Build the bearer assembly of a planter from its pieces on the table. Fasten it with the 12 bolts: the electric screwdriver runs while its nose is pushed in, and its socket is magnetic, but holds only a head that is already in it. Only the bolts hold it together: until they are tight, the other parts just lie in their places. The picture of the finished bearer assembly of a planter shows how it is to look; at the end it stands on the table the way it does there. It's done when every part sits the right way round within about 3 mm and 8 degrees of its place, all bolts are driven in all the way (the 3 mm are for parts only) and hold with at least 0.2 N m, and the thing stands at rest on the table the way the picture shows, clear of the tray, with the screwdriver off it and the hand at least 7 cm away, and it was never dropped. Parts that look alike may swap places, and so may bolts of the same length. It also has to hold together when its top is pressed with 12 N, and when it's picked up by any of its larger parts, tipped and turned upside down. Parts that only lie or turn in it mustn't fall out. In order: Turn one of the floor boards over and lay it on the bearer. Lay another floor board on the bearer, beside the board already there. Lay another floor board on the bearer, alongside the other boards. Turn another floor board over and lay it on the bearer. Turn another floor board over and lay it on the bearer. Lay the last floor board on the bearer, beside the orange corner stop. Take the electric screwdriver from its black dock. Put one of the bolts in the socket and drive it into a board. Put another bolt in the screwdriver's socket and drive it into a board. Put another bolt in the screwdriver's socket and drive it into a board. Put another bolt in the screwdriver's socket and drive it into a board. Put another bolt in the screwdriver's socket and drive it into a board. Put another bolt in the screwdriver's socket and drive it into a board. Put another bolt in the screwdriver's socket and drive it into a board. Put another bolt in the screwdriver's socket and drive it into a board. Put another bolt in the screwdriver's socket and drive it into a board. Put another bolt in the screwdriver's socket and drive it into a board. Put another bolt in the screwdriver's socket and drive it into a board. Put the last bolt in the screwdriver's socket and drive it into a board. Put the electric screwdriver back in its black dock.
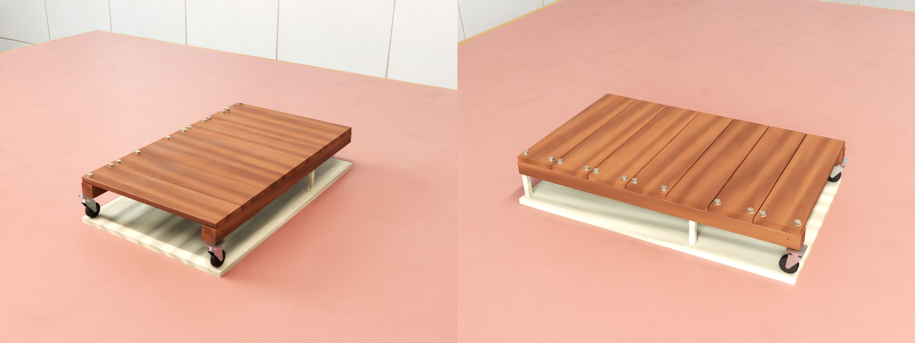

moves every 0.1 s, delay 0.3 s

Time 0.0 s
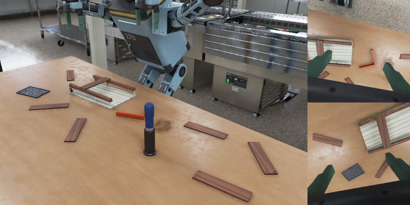C526 R397574618500600500570501428110e371550684 L491566585499600500570501428110e566528587

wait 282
R499502501500502500500
R497507503500506500500e496496507
R494514506500511500460e492492514
R492520509500518500460e490491519
R490524512500523500460e490491522
R489523513500525500470
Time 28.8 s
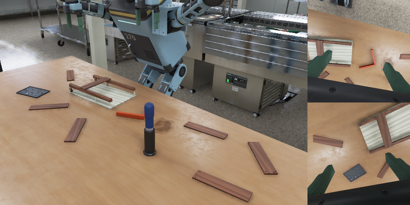C526 R396576619499600501565501424110e370550685 L491566585499600500570501428110e566528587

R489520512500526500500e489502518
R489520512500526499500
R489520512500526499500
R490521511500527500500
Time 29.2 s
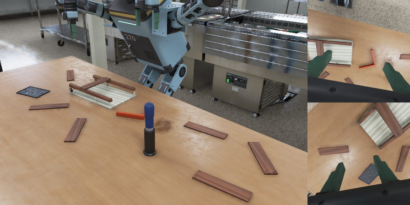C526 R392586624500600501535501406060e365547694 L491566585499600500570501428110e566529587

R491519510500527500500
R492519511500526500500
R491519510500526500500
R490519510500526500500e495504512
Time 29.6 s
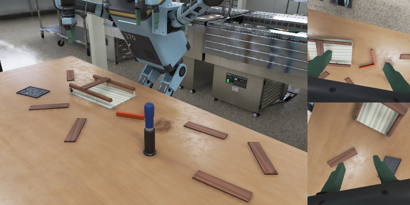C526 R387595630500600501495501400060e361550700 L491566585499600500570501428110e566528587

R490520509500526500500
R490519509500526500500
R489520510500526500500
R489522511500527500500
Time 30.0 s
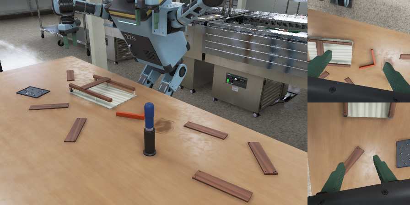C526 R383604634501600501456501410060e358553706 L491566585499600500570501428110e566528587

R489522512500526500500
R489522511500526500500
R489522511500524500500
R489521510500521500500
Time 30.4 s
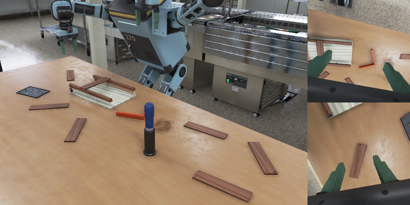C526 R379613639501600500424501435060e356556711 L491566585499600500570501428110e566529587

R491518509500517500500
R494513506500511500500
R498508504500506500500
hold
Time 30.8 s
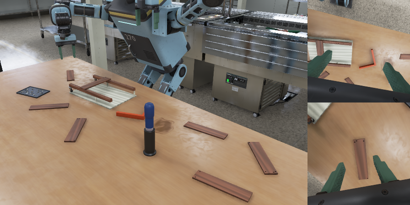C526 R374622643501600500406501465060e353561717 L491566585499600500570501428110e566529587

hold
hold
hold
hold
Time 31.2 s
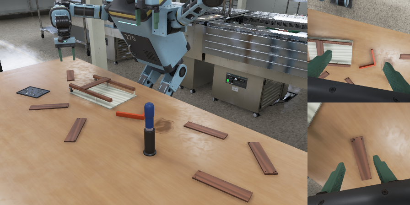C526 R373625645501600500404501472060e353563719 L491566585499600500570501428110e566529587

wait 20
R499501501
R498506504
R498512508
R498519514
R498525519500499500500
R496528520
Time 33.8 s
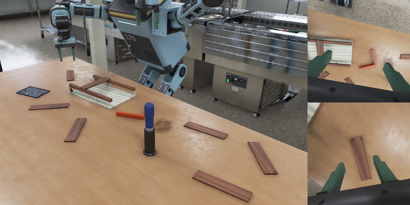C526 R373626646501600500404501472060e353563720 L491566585499600500570501428110e566529587

R495528517
R495528513
R495526509501499500500
R496523506e500507502
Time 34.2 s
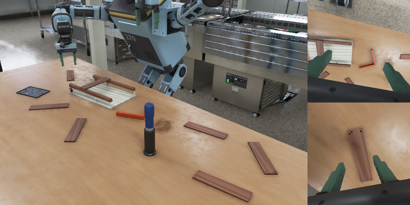C526 R372636653501600500404501471060e351569726 L491566585499600500570501428110e566529587

R498520503
R499514501
R500509501
R500504500
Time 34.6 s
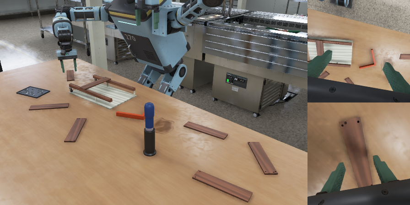C526 R370648657501600501404501471060e351574729 L491566585499600500570501428110e566528587

hold
hold
hold
hold
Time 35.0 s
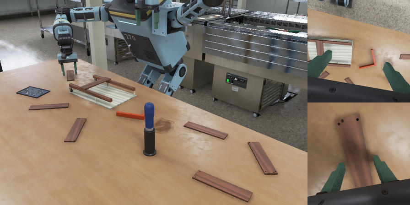C526 R369652658501600501404501471060e351575729 L491566585499600500570501428110e566528587

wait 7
R500501500
R499502500
R499503500
R500503500
R500503500
R500502500
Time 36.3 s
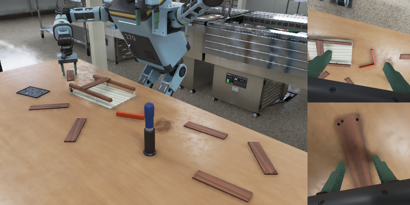C526 R369653658501600501404501471060e351576729 L491566585499600500570501428110e566528587

R500502501
R500502501
R500503501
R500500500500500500500
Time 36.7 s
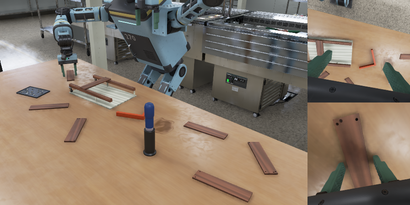C526 R369654658501600501404501471060e351576729 L491566585499600500570501428110e566528587

hold
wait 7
R501499500500500500492
hold
R500499500
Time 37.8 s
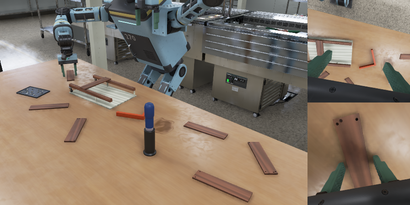C526 R369654658501600500404501471060e351576729 L491566585499600500570501428110e566528587

hold
R500500500500500500483
hold
hold
hold
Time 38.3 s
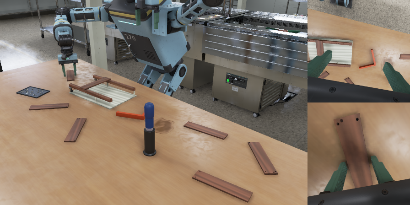C526 R369653658501600500404501471052e351576729 L491566585499600500570501428110e566528587

R500500500500500500493
R500500500500500500504
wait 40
L498501498499500501500
L496501495499500503500
L494502492498501505500e503503500
L491502488497501507500
L489502485496502509500e505504501
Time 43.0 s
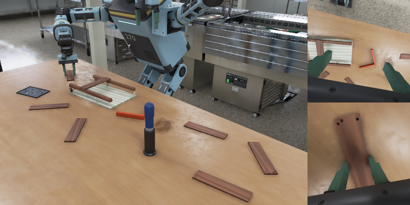C526 R369653658501600500404501471042e351576729 L491566584499600499570501428110e566528587

L487503483496502511500e507505502
L485502480494502512500
L484501476492503513500e507508500
L483499473491504514500e508508502
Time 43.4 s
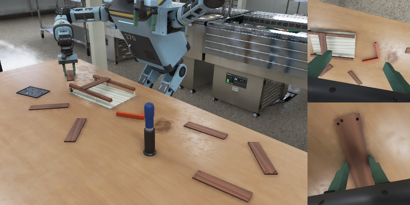C526 R369653658501600500404501471042e351576729 L487567579488599496568505427110e568530587

L483497470489505515500e509510501
L482496467487505516500e509512500
L482493466485506516500e509513499
L482491465483507516500e509515499
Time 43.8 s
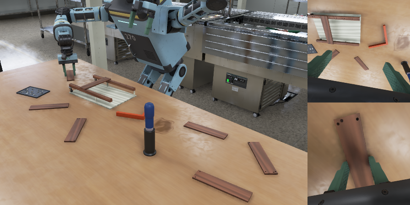C526 R369653658501600500404501471042e351576729 L480567569469594486563510423110e571533587

L483489465481507517500e509516499
L484486466480508516500e509517499
L485484468478509516500e507517498
L486483470476509515500e507518498
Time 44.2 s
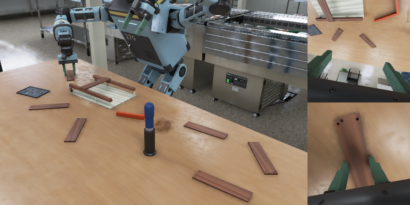C526 R369653658501600500404501471042e351576729 L472565554446579472553506416110e574539587

L487481474474510514500e506518497
L488480480472510513500e505520496
L488479485471511513500e504520496
L489481492471511512500e503519496
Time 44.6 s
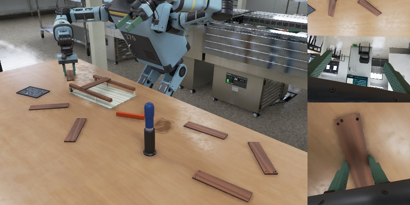C526 R369653658501600500404501471042e351576729 L465558540425552459542489410110e578546586

L490482497470511512500
L490483504468511511500
L491486507464511509500
L492488509458509507500
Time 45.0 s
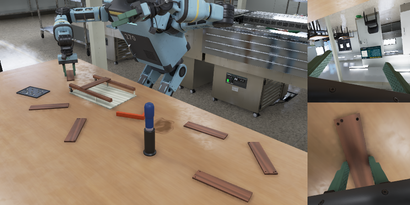C526 R369653658501600500404501471042e351576729 L460550533411518457532458415110e579554584

L492493511454507505500
L490498515453506504500
L489504518454505503500
L488508524454505504500
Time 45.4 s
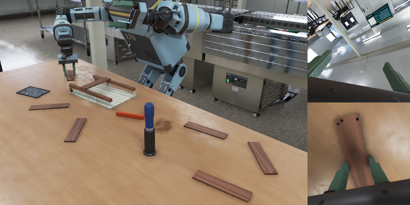C526 R369653658501600500404501471042e351576729 L456543536405485472529422445110e579564581

L487513528456505504500
L486517531457506504500e485516489
L486521533460508504500
L487523534462509505500e484510489
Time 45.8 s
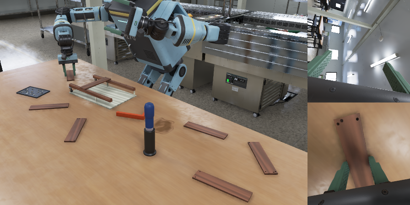C526 R369653658500600500404501471042e351576729 L451544545405468498532405507110e574573576

L488528533464509505500
L491526533465510506500e484506491
L492527530469510505500
L494527527472510505500e486503493
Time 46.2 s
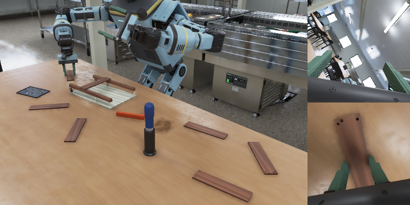C526 R369653658501600500404501471042e351576729 L445553559409469528542428555110e567579572

L496528524475510504500
L497524521478509504500
L498522518482509504500e489501495
L500519514484508503500
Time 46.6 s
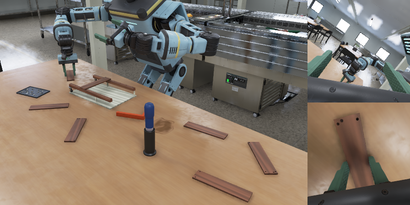C526 R369653658501600500404501471042e351576729 L442565573418481554557465575110e560582568

L500515511487506502500
L500513508491505501500
L500509505494504501500
L500505503496502501500
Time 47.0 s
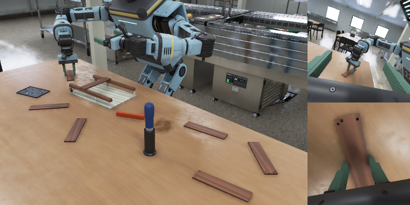C526 R369653658500600500404501471042e351576729 L441575581426494568568492573110e555583566

hold
hold
hold
hold
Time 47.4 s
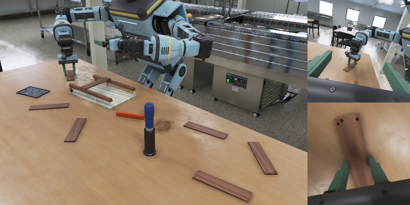C526 R369653658501600500404501471042e351576729 L441579583430500572572501570110e553584566

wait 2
R500496500 L501500500500500500460
R500487500 L501500500500500500460
R501475497498501500500 L500500500500500500460
R502462492495502500500 L500500500500500500460
R505458482489502500500 L500500500500500500460e500496499
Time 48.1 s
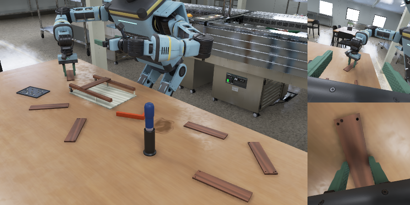C526 R369653658501600500404501471042e351575729 L441579583430501572572501570100e554583566

R509462469481503500500 L500500500500500500473
R513468461475503500500
R515468458472503498500e500498507 L500500500
R517469459472501496500
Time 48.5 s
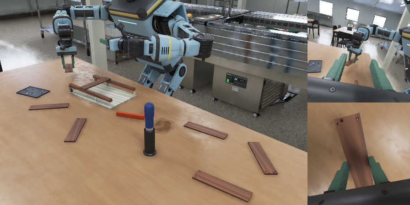C526 R370638654500600491404498473042e351570732 L441579583430501572572501570043e554583565

R519468458472499495500
R522468459472498493500
R526468462473496491500
R528467466474493491500e500512497
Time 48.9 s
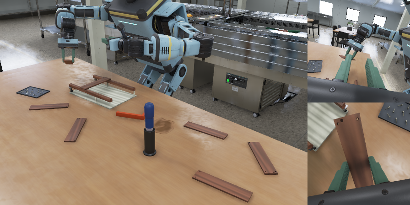C526 R377624636501589454403491479042e351570734 L441579583430501572572501570030e554583565

R531465467474491490500
R534464470475488488500
R535466476477486488500e501510489
R532469483480485489500
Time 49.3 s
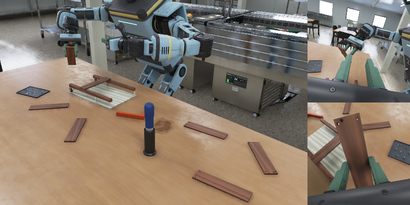C526 R387610619514563424403493477042e351575733 L441579583430501572572501570030e554583565

R525478490486487492500
R518484494491490494500
R517485496492491494500
R517486496492491494500
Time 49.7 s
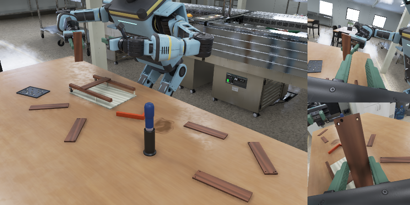C526 R402595609539530413409499459042e351578728 L441579583430501572572501570030e554582565

R521482497492488494500 L496500504
R525476498491484493500 L492500509
R521479500492486494500 L485500515
R513486501494491495500 L479500521
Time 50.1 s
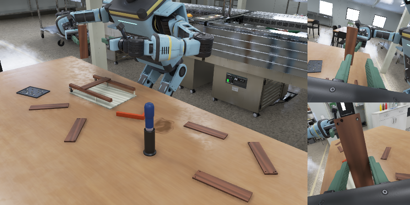C526 R410588606553515417416500446042e352583724 L442579583430501572572501570030e554582565

R506492500497495497500 L475499526500501500500
R502497500 L474497526
L477497523
L481499521
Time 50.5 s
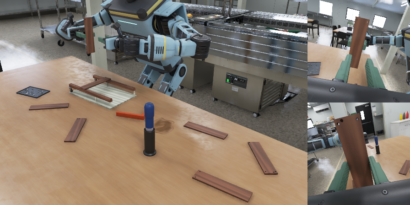C526 R418580606569501427427501431042e357600716 L435579590431501572572501569030e549584564

L486500516
L491501509e491498498
L495501504
hold
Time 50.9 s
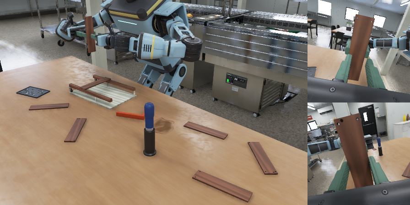C526 R419579606570500429429501430042e358601716 L425578600431501573573501569030e540586562

L500500500
hold
hold
hold
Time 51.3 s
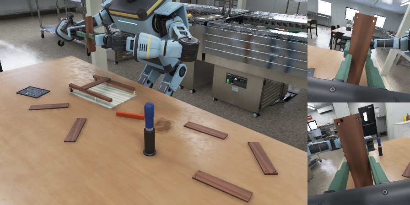C526 R419579606570500429429501430042e358601716 L422578603431501572572501569030e537586561

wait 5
L499501501
L498501502
L497501503501500500500
L497500503
L497500503
L496500503
L496500503
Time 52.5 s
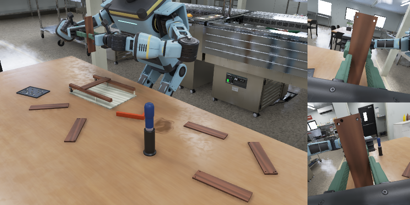C526 R419579606570500429429501430042e358601716 L422579604431500572572500569030e537586561

L497501502
L497501502
L497501503
L497501503
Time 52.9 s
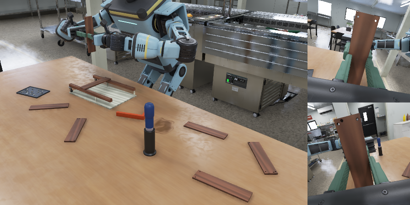C526 R419579606570500429429501430042e358601716 L420579605431500572572500569030e535586561

L498501502
L498500502
L498500502
R500500500 L500500500
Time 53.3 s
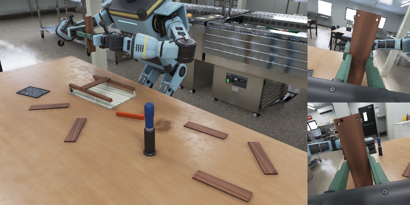C526 R418579606570500429429501430042e358601716 L419579606431500572572500569030e534587561

hold
hold
hold
hold
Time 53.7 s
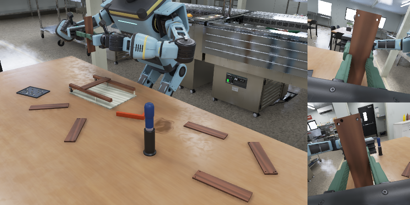C526 R418579606570500429429501430042e358601716 L419579606431500572572500569030e533587561

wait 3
L500499500500500500506
L501497499
L501494498500500500519
L500491499
L500488500
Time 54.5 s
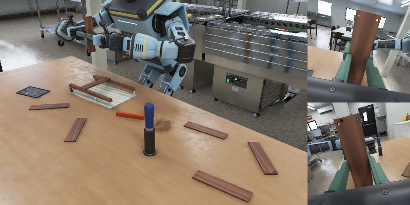C526 R418579606570500429429501430042e358601716 L419579606431500572572500569036e533587561

L500486500
L500487501
L499491502
L498495502
